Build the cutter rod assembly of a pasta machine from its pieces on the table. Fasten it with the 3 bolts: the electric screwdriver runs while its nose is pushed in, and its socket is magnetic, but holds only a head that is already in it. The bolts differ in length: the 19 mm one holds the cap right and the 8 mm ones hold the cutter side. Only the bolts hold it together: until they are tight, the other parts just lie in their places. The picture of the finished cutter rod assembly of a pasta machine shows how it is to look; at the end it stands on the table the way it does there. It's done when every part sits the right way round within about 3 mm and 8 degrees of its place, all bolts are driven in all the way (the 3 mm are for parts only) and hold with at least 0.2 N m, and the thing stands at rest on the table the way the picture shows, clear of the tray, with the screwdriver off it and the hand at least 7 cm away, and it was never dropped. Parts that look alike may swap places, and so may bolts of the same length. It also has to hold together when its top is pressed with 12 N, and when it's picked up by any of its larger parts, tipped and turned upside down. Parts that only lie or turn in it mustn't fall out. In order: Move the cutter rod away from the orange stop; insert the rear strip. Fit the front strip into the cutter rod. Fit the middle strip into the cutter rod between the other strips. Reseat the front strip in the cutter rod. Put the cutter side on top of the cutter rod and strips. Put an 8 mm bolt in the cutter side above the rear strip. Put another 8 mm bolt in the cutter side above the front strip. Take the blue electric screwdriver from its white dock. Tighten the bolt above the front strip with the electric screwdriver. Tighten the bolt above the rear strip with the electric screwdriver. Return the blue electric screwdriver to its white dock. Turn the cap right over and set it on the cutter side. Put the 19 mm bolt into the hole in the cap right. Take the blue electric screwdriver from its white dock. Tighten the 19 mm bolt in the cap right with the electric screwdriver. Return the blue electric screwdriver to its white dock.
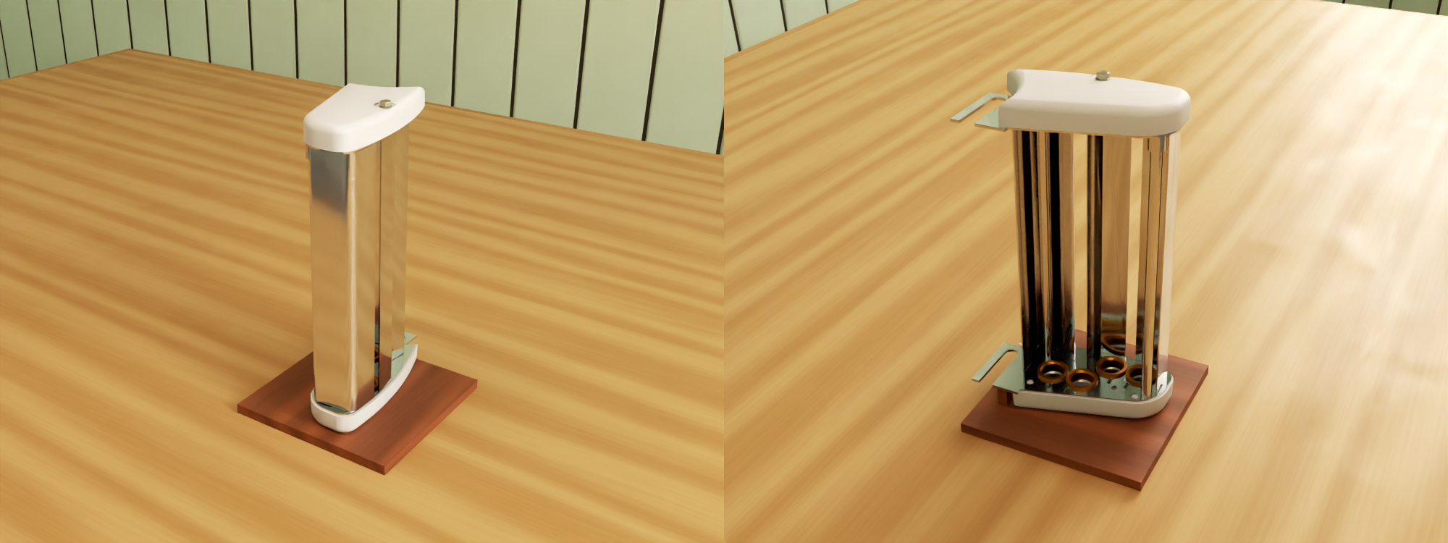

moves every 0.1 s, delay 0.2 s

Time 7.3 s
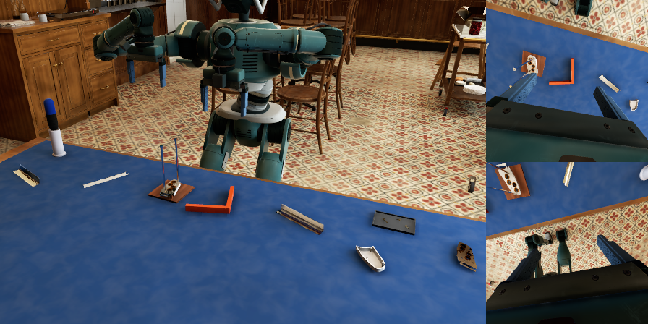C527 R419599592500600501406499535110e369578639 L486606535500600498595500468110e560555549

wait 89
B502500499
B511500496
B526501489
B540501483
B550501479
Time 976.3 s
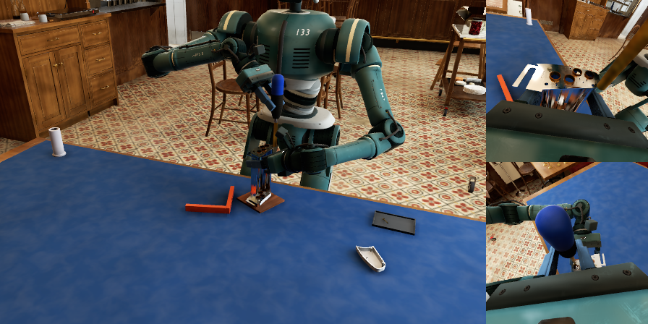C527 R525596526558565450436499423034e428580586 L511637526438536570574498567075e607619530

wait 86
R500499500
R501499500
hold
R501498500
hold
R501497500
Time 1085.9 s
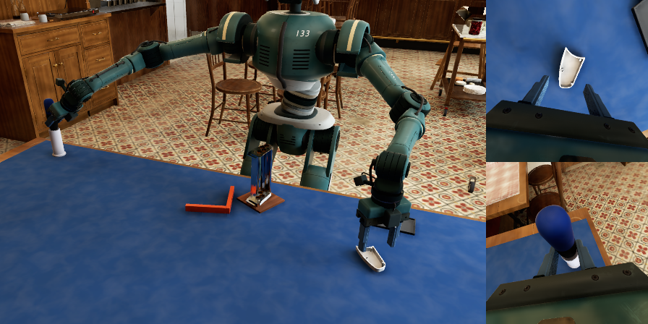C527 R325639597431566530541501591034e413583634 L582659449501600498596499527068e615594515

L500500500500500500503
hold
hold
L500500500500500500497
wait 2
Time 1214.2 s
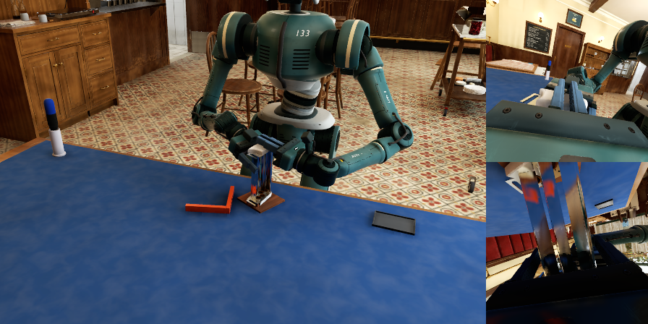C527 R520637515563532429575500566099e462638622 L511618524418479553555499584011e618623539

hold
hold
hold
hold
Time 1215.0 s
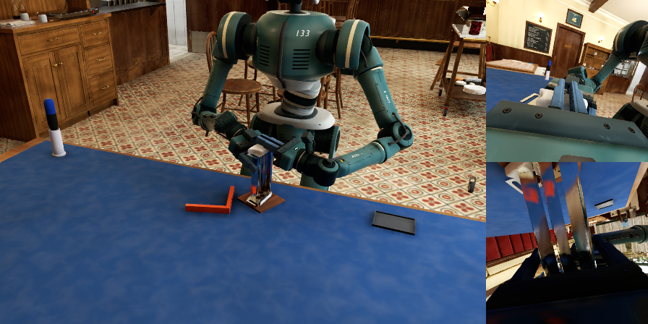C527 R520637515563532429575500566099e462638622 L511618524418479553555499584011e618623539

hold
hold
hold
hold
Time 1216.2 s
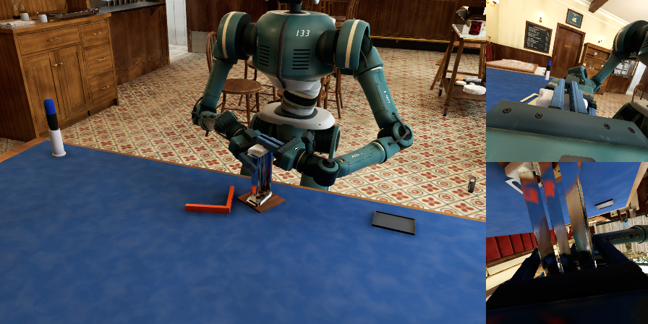C527 R520637515563532429575500566099e462638622 L511618524418479553555499584011e618623539

hold
hold
hold
hold
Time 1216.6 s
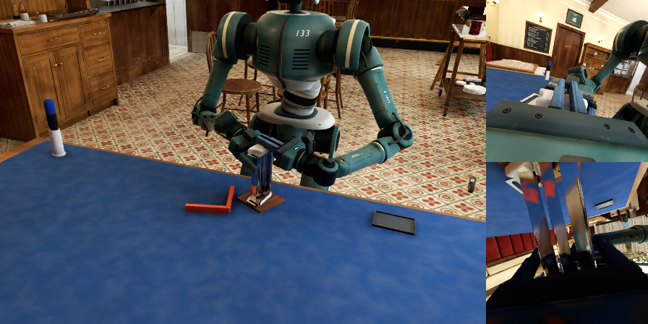C527 R520637515563532429575500566099e462638622 L511618524418479553555499584011e618623539

hold
hold
hold
hold
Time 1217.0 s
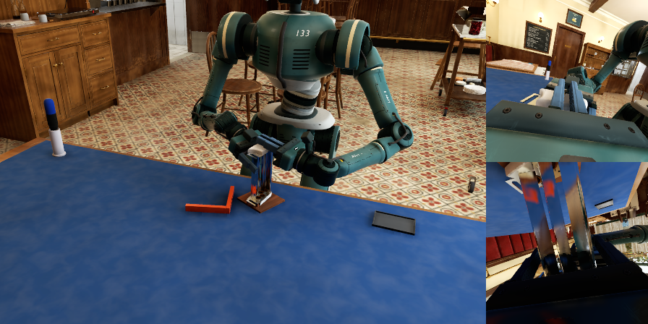C527 R520637515563532429575500566099e462638622 L511618524418479553555499584011e618623539

hold
hold
hold
hold
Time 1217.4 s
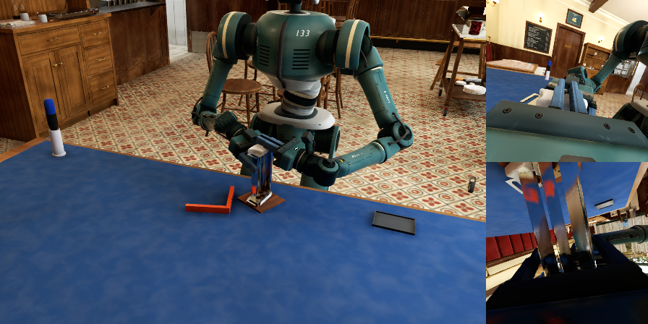C527 R520637515563532429575500566099e462638622 L511618524418479553555499584011e618623539

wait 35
R499499501
R494497506
R489495512
R485492517
R483491519e481492518
R481490521 L500499500
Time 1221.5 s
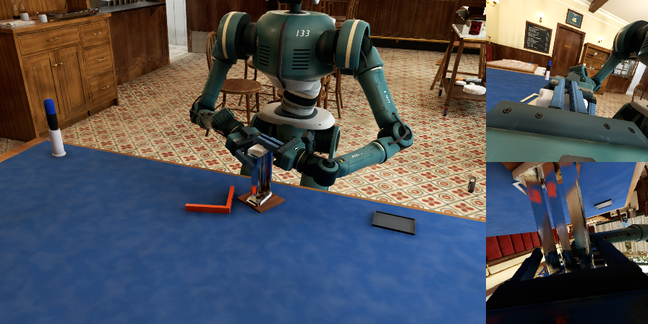C527 R516635519563532429575500566099e459638626 L511618524418479553555499584011e618623539

R479489521 L500497500
R474491523500500503500 L500495500
R466492525501500507500 L500495500
R458495524502500512500 L500495500
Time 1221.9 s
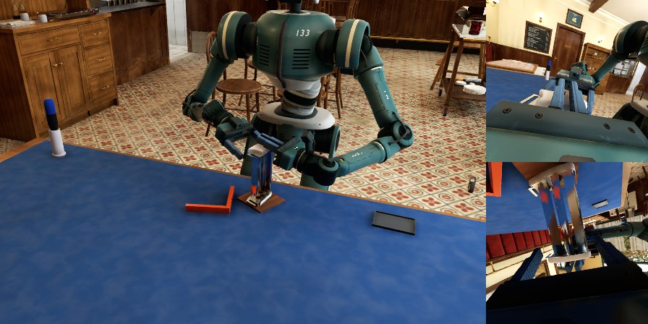C527 R506630529562534429575501566099e449633636 L511617524418479553555499584011e618623539

R453498520502499515460 L501494499
R449501517502499517460 L509495494498502499500
R447503516503500519461 L518496490496505496500
R448503516504500521500 L522498489490510490500
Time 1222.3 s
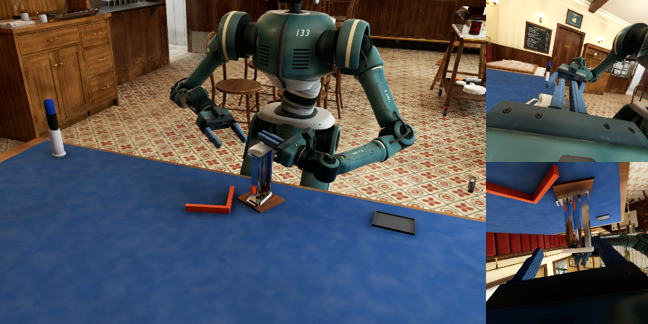C527 R486629538554548431573515567086e435621645 L513614523419480555556500583011e619622538

R449502516505499522500 L521499491484514484489
R448502516506499523500e476461511 L518499493481514480500
R446502516507500524500 L515501497481511478500
R445501517508500524500 L504505506484507481500
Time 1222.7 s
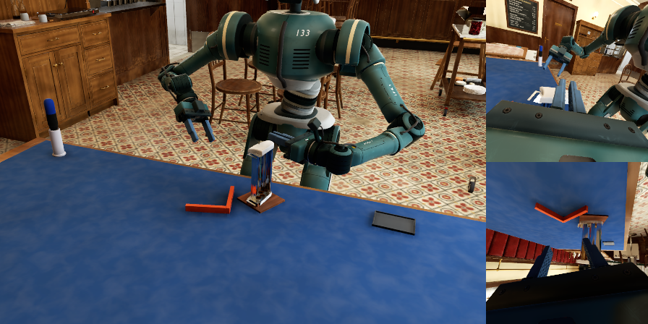C527 R464630544536567435565533569056e424605652 L522614520428509569569502572000e621610528

R446502518510499524500 L492510515489504486500
R446502519511499524500 L487510516494502492500
R447501519511500524500 L488507513
R446500520512501523500 L493503507
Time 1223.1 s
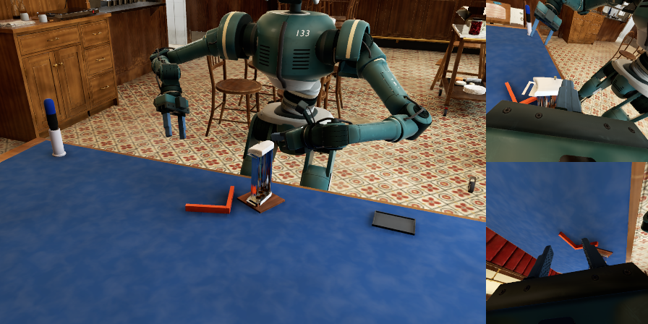C527 R441630552509583445550544575056e418590655 L520618524438536570575498567000e620604523

R445500520513501522500
R446500519514501521500
R446500519515502521500
R447499519516503519500
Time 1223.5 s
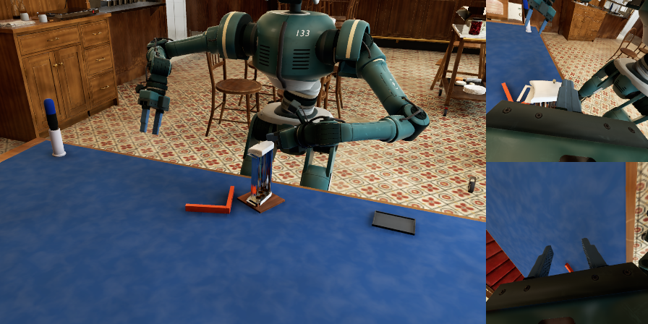C527 R418630560479590462536543583056e416583655 L518618526438536570575498567000e619605523

R447499520516503518500
R448499520516504516500
R449498519516505515500
R449498519516505514500
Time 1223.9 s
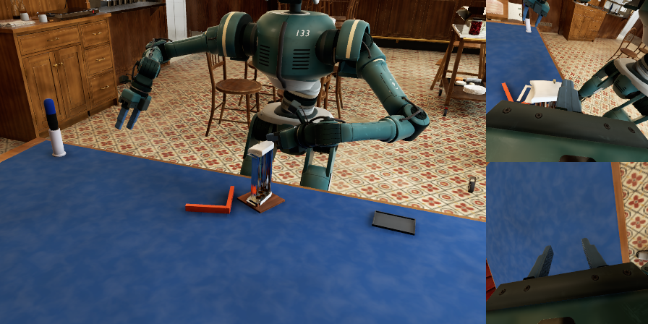C527 R395630568454587484529532590056e416585652 L518618526438536570575498567000e619605523

R450498519515505512500
R450498520514506511500
R449498520513506510500
R450501519512506508500
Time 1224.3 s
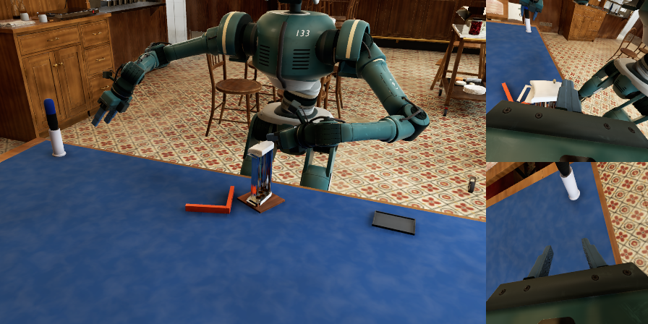C527 R373629576438578508532517593056e416588648 L518618526438536570575498567000e619605523

R453504518511505507500e499504486
R460508516509504505500
R467511514507504504500
R475514511505503503500
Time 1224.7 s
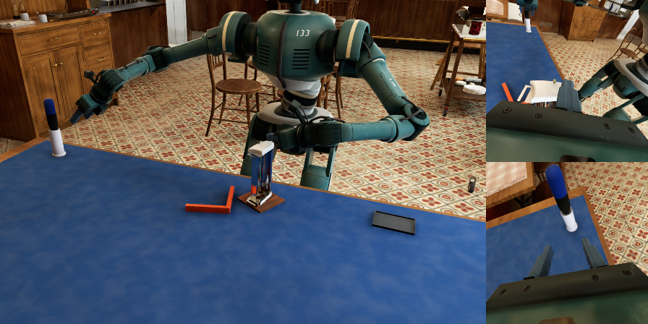C527 R352630584432569525539505592056e415590642 L518618526438536570574498567000e619605523

R483514507503502502500
R491509503
hold
hold
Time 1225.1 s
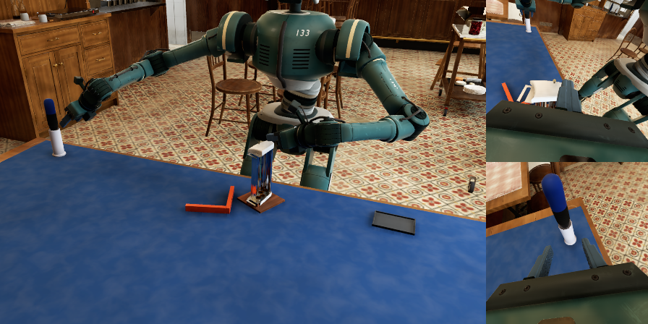C527 R344635588431565531542501591056e416593639 L518619526438536570575498567000e619605523

hold
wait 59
R499500501501500500494
R490504505
R480507510500500500500
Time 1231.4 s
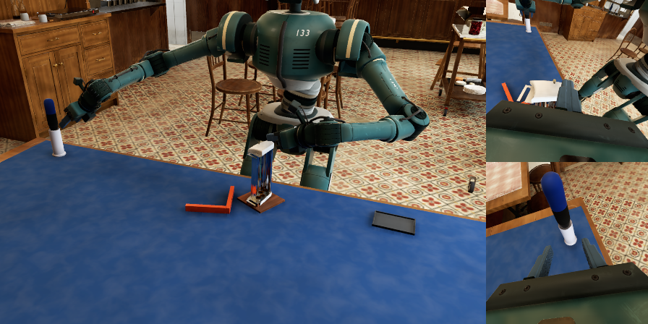C527 R344635588431565531542501591055e416593639 L518618526438536570575498567000e619605523

R475508512
R473507512500500501500
R475505511
R476502511501499500500
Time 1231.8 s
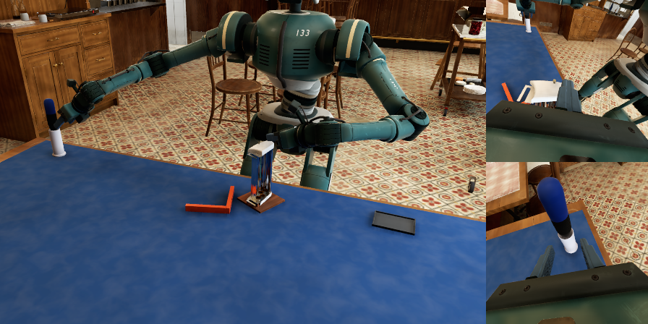C527 R334638593431565532542501591050e416593636 L518618526438536570575498567000e619605523

R480500510
R486499507500500500460
R493500503500500500460
R498500501500500500460
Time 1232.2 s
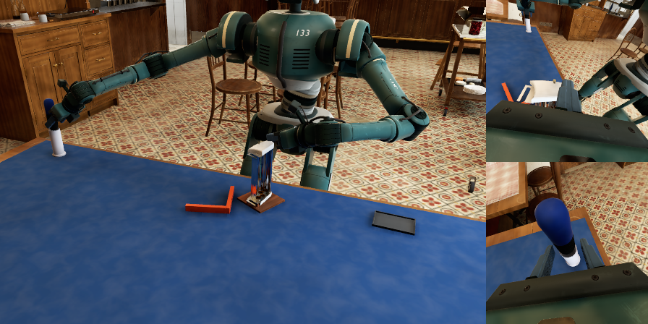C527 R326639597431565532542500591047e416593633 L518618526438536570575498567000e619605523

R500500500500500501462
hold
hold
hold
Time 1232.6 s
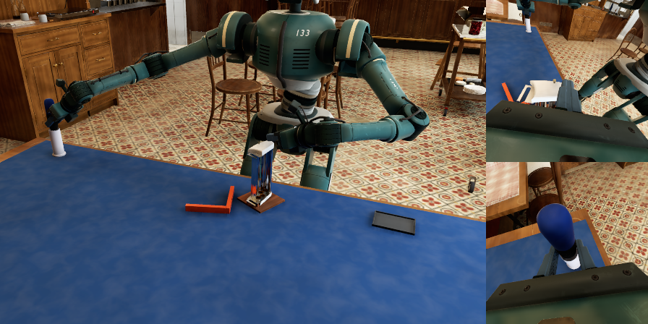C527 R325639597430564532542500591034e416593633 L518619526438536570575498567000e619605523

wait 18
R501499501
R500492501
R500483500
R500473500
R501469499
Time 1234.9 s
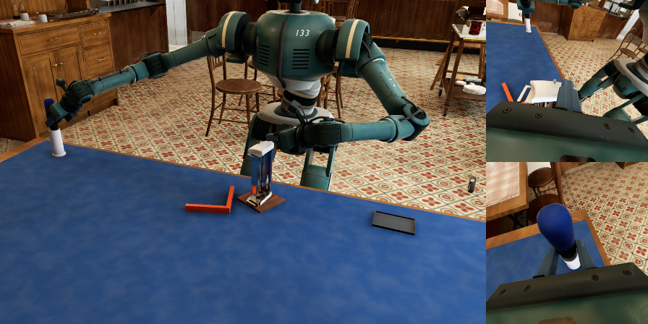C527 R325636597431564532542500591034e416592634 L518619526438536570575498567000e619605523

R500466499
R500463499
R500461500e496485503
R500460500500499500500
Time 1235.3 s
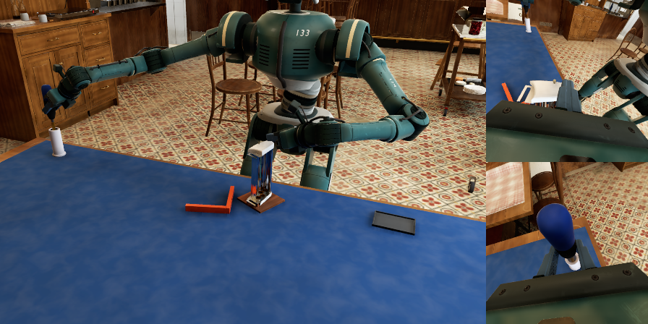C527 R325622597431564532542500591034e414588636 L518618526438536570575498567000e619605523

R500456500500497500500
R501451498500494500500
R503448497500491500500
R508450493500488500500
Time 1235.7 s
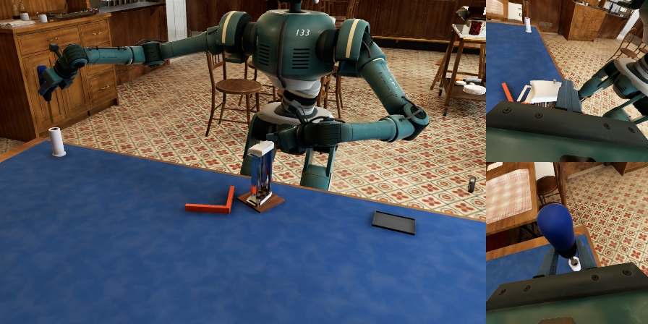C527 R325603596429565529538500593034e413581638 L518619526438536570575498567000e619605523

R520459489500486501500
R532469484500484501500
R540482480500483500500
R545492478500482500500
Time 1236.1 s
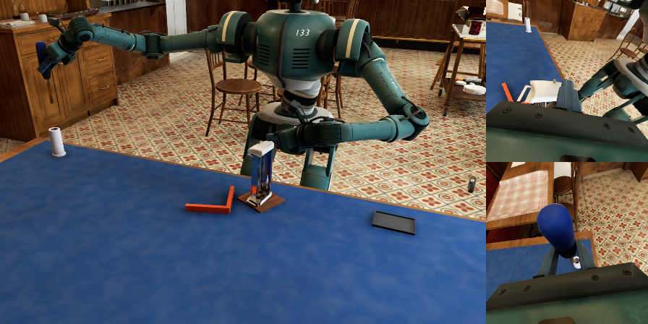C527 R334586592425564514518500598034e413575646 L518619526438536570575498567000e619605523

R548497477500481500500
R549499477500480500500
R549499477500479499500
R549499476500478499500e509479520
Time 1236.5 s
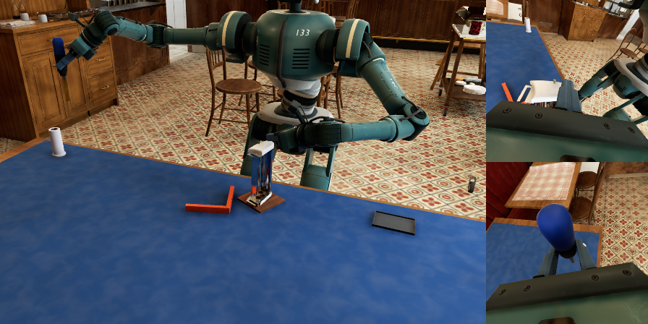C527 R354583583423564492490500599034e415567658 L518618526438536570575498567000e619605523

R549498476500477499500
R550498476500477500500e508486514 L501500500
R551497477499477500500
R550498477499476499500
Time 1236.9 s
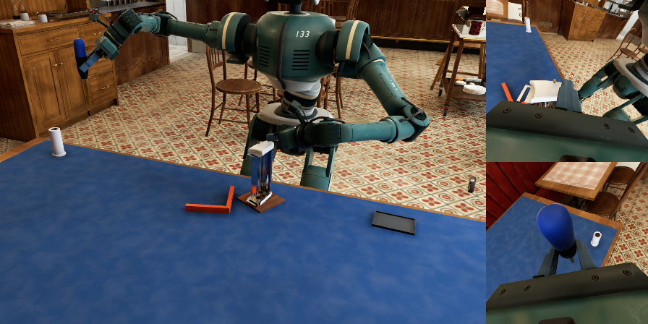C527 R378582572432564465454499589034e419558666 L519619526438536570575498567000e619606523

R550498476500475499500
R551498476500475500500
R552497477499475500500
R552497478499475499500
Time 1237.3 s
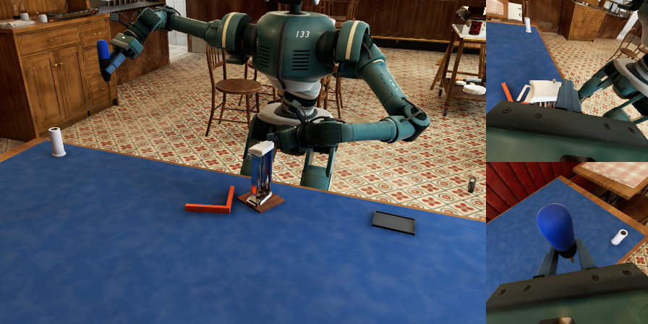C527 R398582564446565446428499569034e421555669 L519619526438536570575498567000e619606523

R553497479500475499500
R553497478500475500500
R552497479499475500500
R552498479499475499500e489520480
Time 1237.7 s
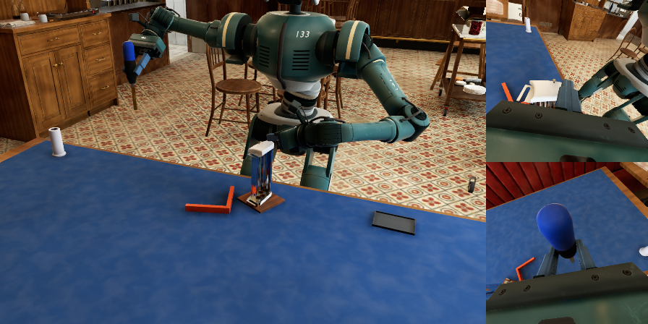C527 R420581556470565430408498539034e419558666 L519619526438536570575498567000e619606523

R552498480500475499500
R552498480500475500500e487529464
R552498480499477500500
R552497481499477500500 L500500500
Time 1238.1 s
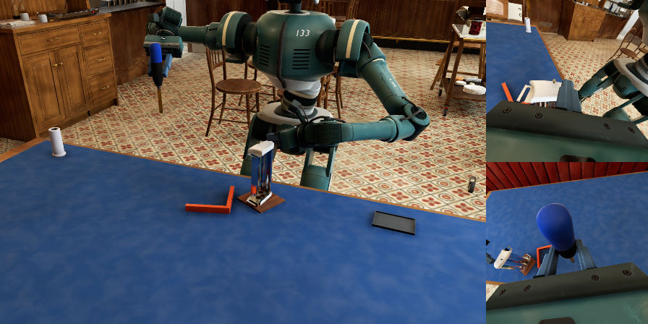C527 R443580548498565424400499502034e414570654 L518619526438536570575498567000e619605523

R552497482500478500500
R551497482500479500500e499520448
R552497482500479499500
R551497483500480499500
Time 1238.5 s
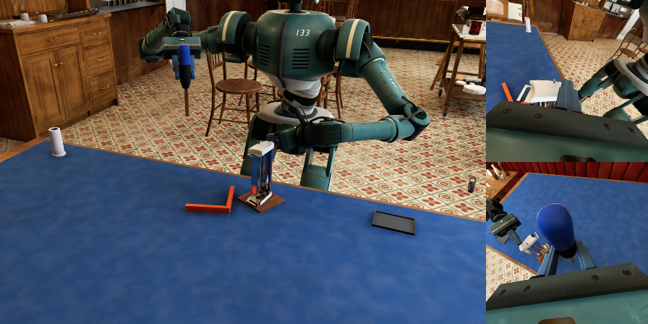C527 R465579540522565427405499470034e412581632 L518619526438536570575498567000e619605523

R552497483499481499500
R551497483499482500500
R551496483500483500500
R550497483500484500500
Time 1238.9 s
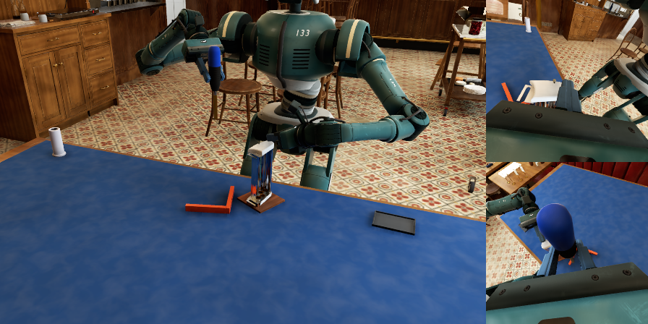C527 R487579533542565437417499444034e417586609 L518619526438536570575498567000e619605523

R549499483499486499500
R546503484499488499500
R536510488500491500500
R525517492500494500500
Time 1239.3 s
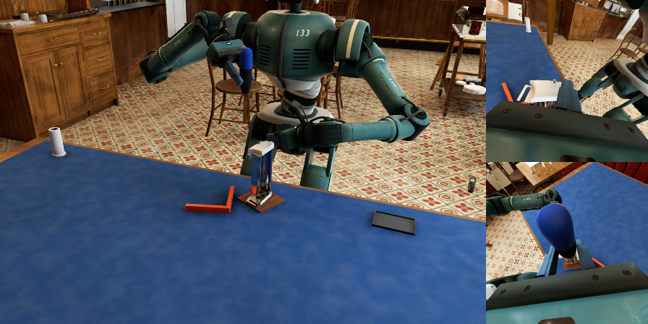C527 R508579525555565447431499427034e427587590 L518619526438536570575498567000e619605523

R512521496
R503520499
R499512500
hold
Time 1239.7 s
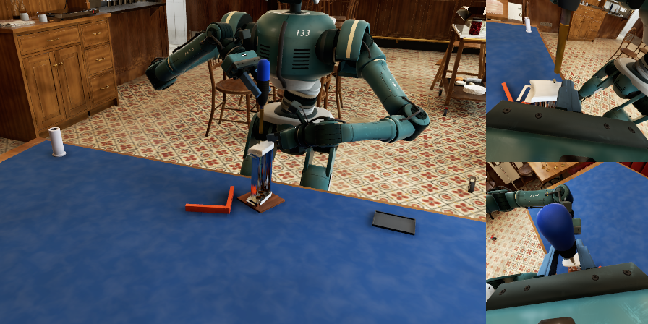C527 R515587523557565451435499424034e431591587 L518619526438536570575498567000e619605523

hold
hold
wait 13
L500502501
L500507501
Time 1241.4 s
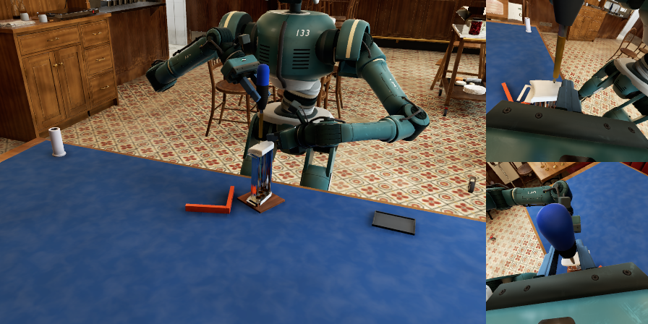C527 R515588523557565451435499424034e431592588 L518619526438536570575498567000e619605523

L500510502501501501500
L500508501
L500505500500500500500
R500500500
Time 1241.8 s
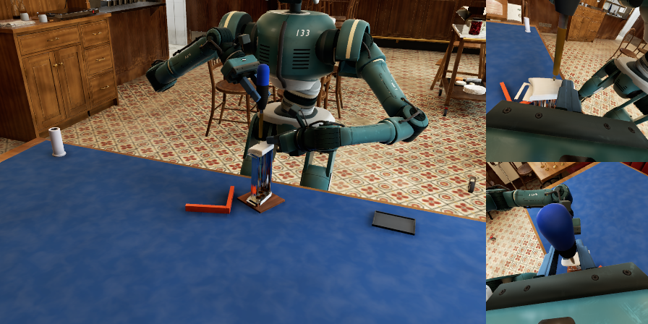C527 R515588523557565450435499424034e431592588 L518621526439534571575499566000e619606524

hold
L500504500
hold
hold
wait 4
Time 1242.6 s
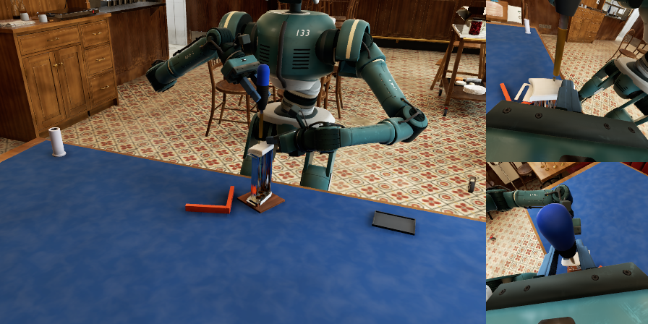C527 R515588523557565450435499424034e431592588 L518621526438534571575499566000e619606524

hold
Le498507504
hold
hold
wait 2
